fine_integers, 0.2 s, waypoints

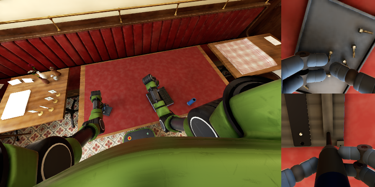R 507 -235 903, 0 1 -100, -26 96 1, 18, tips 0 -17 127, 12 20 130, -12 16 129. L 461 299 772, 1 0 -100, -97 23 -1, 3, tips 0 10 130, 12 -9 131, -12 -10 131. Base. Camera 91 -12 1738, 43 -10 -89, -23 -97 0
50670,-23505,90314,4175,-31097,-129,1843,0,-1724,12654,1151,2036,12978,-1151,1624,12863,46065,29912,77192,-19495,24586,-118,254,0,1036,12997,1152,-902,13099,-1151,-954,13072,0,0,0

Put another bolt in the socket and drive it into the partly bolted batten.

50521,-23514,89235,4155,-31134,-210,374,0,38,11604,1152,323,12195,-1151,386,12283,46152,29804,76309,-19269,24860,-55,267,0,975,12995,1152,-906,13126,-1151,-909,13073,0,13,1
